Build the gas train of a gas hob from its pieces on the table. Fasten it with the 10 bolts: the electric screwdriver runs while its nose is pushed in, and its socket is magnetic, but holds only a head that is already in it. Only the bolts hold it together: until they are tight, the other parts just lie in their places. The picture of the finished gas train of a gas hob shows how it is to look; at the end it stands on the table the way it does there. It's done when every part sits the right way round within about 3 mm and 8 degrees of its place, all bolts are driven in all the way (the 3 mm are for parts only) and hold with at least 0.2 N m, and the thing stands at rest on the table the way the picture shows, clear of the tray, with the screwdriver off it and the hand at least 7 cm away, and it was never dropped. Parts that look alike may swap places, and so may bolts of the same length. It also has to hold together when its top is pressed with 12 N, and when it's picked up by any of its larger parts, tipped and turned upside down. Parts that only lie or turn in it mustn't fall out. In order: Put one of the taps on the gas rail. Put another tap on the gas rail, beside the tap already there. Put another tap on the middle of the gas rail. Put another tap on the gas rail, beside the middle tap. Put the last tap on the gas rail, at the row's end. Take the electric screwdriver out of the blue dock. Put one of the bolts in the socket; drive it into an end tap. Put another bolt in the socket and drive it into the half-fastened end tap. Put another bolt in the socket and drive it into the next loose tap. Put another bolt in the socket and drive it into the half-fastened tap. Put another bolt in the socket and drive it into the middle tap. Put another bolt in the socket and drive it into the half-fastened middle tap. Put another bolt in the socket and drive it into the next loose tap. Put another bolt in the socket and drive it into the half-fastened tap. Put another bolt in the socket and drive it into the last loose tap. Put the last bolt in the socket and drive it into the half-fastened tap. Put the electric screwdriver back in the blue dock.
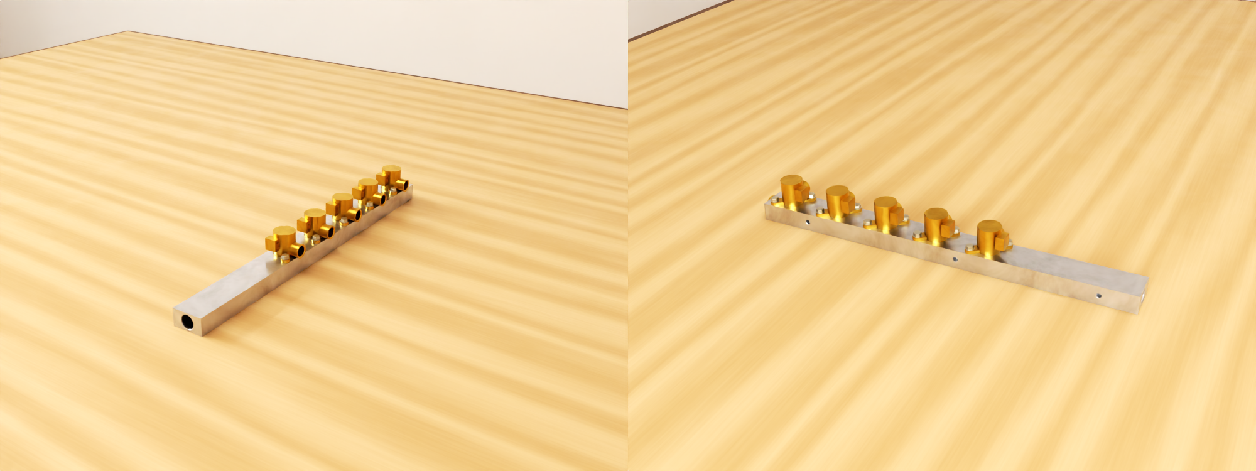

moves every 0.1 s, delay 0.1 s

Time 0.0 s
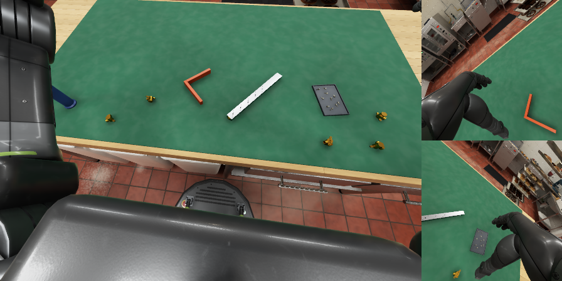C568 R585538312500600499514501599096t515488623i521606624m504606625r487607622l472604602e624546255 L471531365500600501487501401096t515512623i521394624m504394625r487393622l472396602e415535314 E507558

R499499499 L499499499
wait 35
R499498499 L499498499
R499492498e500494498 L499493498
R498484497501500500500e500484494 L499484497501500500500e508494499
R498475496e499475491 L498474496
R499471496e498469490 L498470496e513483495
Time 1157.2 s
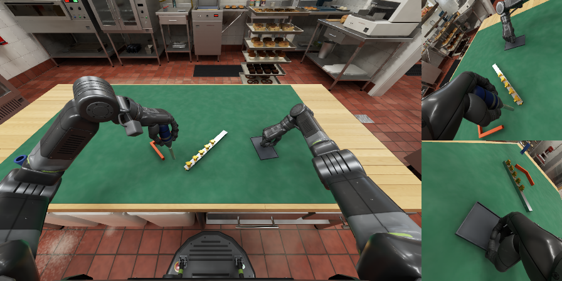C549 R578646366505600501401505487000t518539605i519555606m507544563r490541557l478542551e590586298 L465587328501600501430501428025t515476624i525436626m506436625r490457556l478458551e391583280 E500546

Rm500501499r499502499
hold
Re492505501
Rt500503499i500497499
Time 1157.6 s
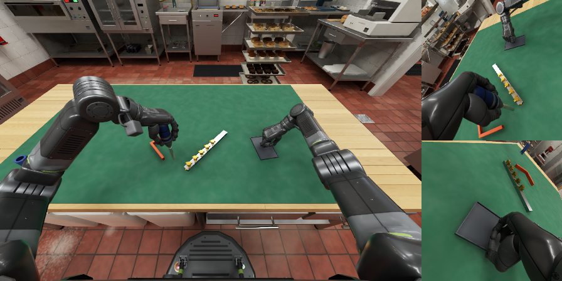C549 R578646366505600502401505486000t518539605i519555606m507545563r490543556l478542551e589586298 L465587327501600501430501428025t515476624i525436626m507436625r490457556l478458551e391583280 E500546

Rt500501500i500499500
R500501498t500499500i500501500r500499500
Rt500498500i500502500
R500499498
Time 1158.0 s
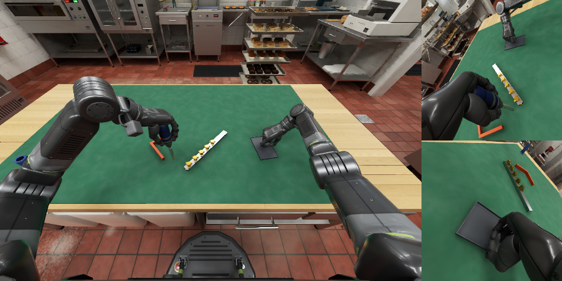C549 R578646366505600501401505486000t518538605i519555606m507545562r490543556l478542551e588587298 L465588328501600501430501428025t515476624i525436626m507436625r490457556l478458551e391583280 E500546

R501495498
R501490498
R500486499t500499501i500501501m500499504r500500502l500499501 Lt504468488
R500487499t500498501m500499506r500499506l501498505
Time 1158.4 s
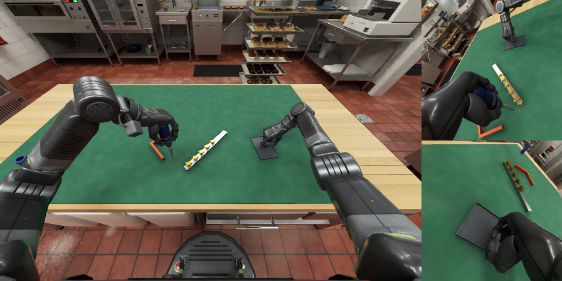C550 R574642361505600501401505487000t518537605i519557606m507545563r490542556l478542551e585585293 L461585324501600501430501429025t515476624i525436626m507436625r490457556l478458551e387581276 E500546

R500491499i499502501m500500506r500499505l500499504
Rm500500506l500499502 Lt504467488
Rt500499501i499501501m500500505r500498503l501498503
Rm500499504r500498503
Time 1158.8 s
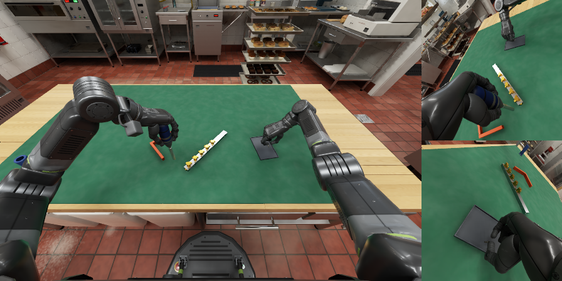C550 R574639361505600501401505487001t518535606i518559607m507544570r490541561l478540555e586585293 L461585324501600501430501429025t515476624i525436626m507436625r490457556l478458551e387581276 E500546

Rm500500502r500499503
Rm500500502l500500501 Lt504468488
Rr500501501l500501501
Rr500501501
Rr500501501l500501501
Rr500500501
Rl500500501
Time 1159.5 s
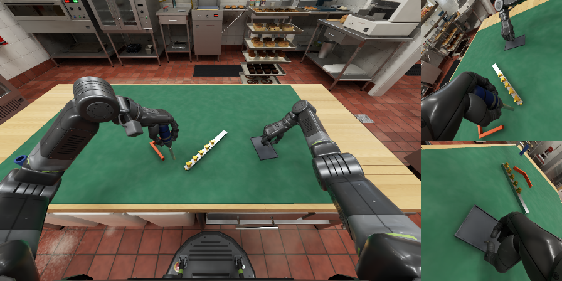C550 R574639361505600501401505487002t518535607i518559608m507544574r490540566l479539559e586585293 L461585324501600501430501429025t515476624i525436626m507436625r490457556l478458551e387581276 E500546

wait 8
Li496517494
hold
hold
Lt504467488
hold
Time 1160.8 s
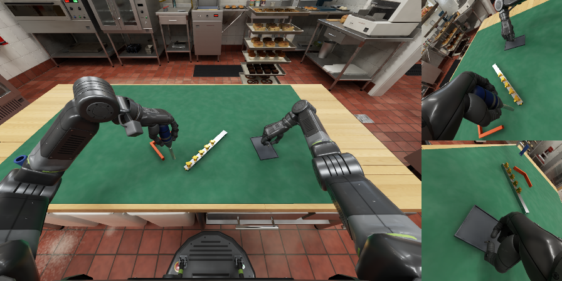C550 R574640361505600501401505487002t518535607i518559608m507544574r490540566l479539560e586585293 L461585324501600501430501429025t516476624i524436626m506436625r490457556l478458551e387581276 E500546

hold
hold
Lt503467488
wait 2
R500499500500502500500
R501498501500506501500
R502497503500511503500
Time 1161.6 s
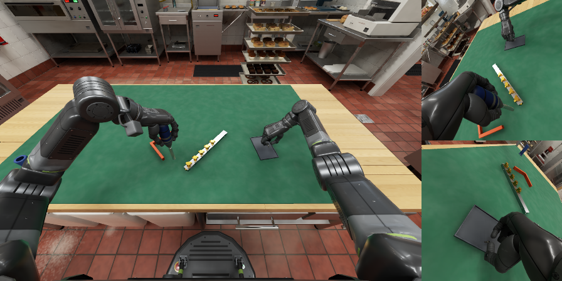C550 R574640362505600501401505488002t518535607i518559608m507544574r490540566l479539560e586585293 L461585324501600501430501429025t516476624i524436626m506436625r490457556l478458551e387581276 E500546

R503496506500517504500
R503496507500520505500
R502497506500517504500 Lt502467488
R501497504500512503500
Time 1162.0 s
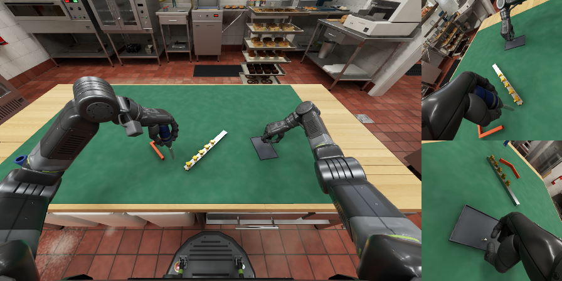C550 R575639364501600500400501509002t518535607i518559608m507544574r490540566l479539560e588588290 L461585324501600501430501429025t516476624i524436626m506436625r490457556l478458551e387581276 E500546

hold
hold
hold
hold
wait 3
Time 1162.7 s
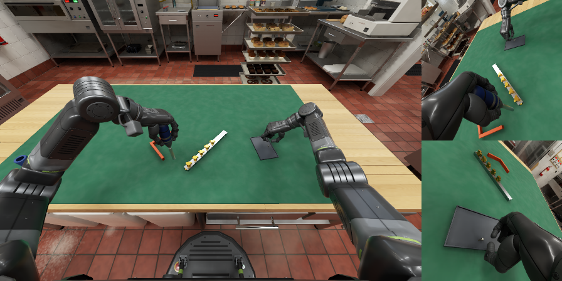C550 R575638365498600500402498519002t518535607i518559608m507544574r490540566l479539560e589589289 L461585324501600501430501429025t515476624i524436626m506435625r490457556l478458551e387581276 E500546

hold
R500499499
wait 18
R500500499t500503500i501496500
R500503499t500504500i501495500
R500506500t500504500i501495500
R500510500i501495500
R500510499501501500500i500496500
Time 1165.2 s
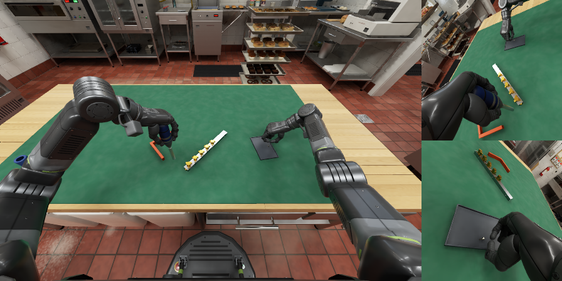C550 R575640365498600500402498519000t518538607i519555608m507544574r490540566l479539560e588589289 L461585324501600501430501429025t515476624i524436626m506435625r490457556l478458551e387581276 E500546

R499507497t500503500
R497502495t500504499
R496500493t500502498i501497498
R495500492t501508495i502491494m500500497r500501498l500501498
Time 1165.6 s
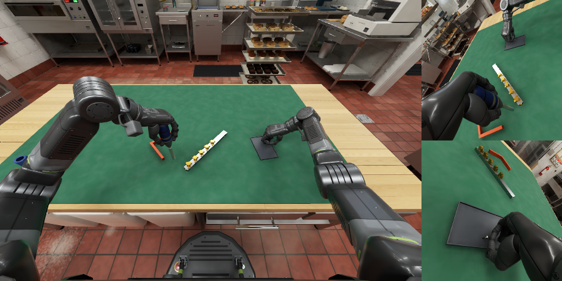C550 R575643364498600501402498520000t518540607i519552609m507544574r490540566l479539560e588592287 L461585324501600501430501429025t515476624i524436626m506435625r490457556l478458551e387581276 E500546

R496499492t502514490i503485489r500500497l501500497
R497499492t503518488i504483487m500500497r500500497l501500497
R498499492m500500497r500500497l501500497
R499499492m500500497r500500497
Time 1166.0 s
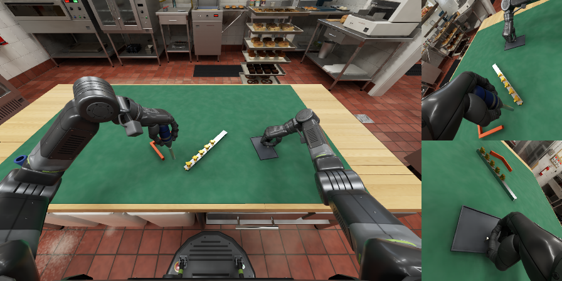C550 R573644362498600501402498520000t517541606i519550607m507544571r490540563l479539557e590595284 L461585324501600501430501429025t515476624i524436626m506435625r490457556l478458551e387581276 E500546

R500498491m500500497r500500497l500500498
R502498491m500500497r500500497l500500498 Li498517494
R502499491m500500497l500500498
R503499492m500500497r500501497l500501498
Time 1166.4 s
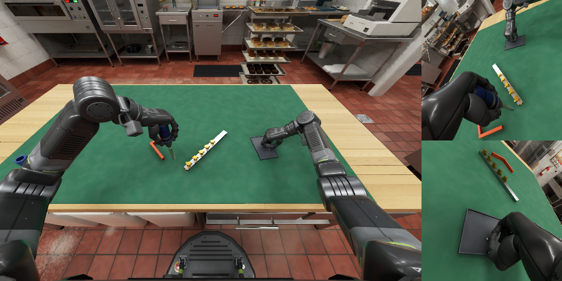C550 R574643358498600501402498520000t517541606i519550607m507544567r490540559l479539554e591598281 L461585324501600501430501429025t515476624i524436626m506435625r490457556l478458551e387581276 E500546

R502499492m500500497l500501498
R501499493t503517489i504485489 Lt503468488
R499498495t502512493i502491493m499500502r500500502l500500502
R499496496t500503498i500500498m499499507r500499506l501499506
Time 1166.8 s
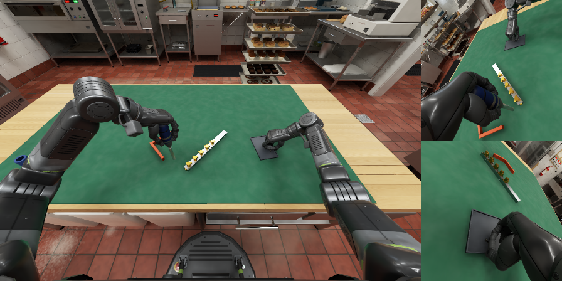C550 R574643356498600501402498520000t517541606i519550607m507544564r490541557l479540552e593599278 L461585324501600501430501429025t515476624i525436626m507435625r490457556l478458551e387581276 E500546

R499491497t500495500i499509500l500499505
R500486498t500494501i499508501m500500504
R500485499i499506501m500500502r500500502l500500502
R500488499m500500502r500500502
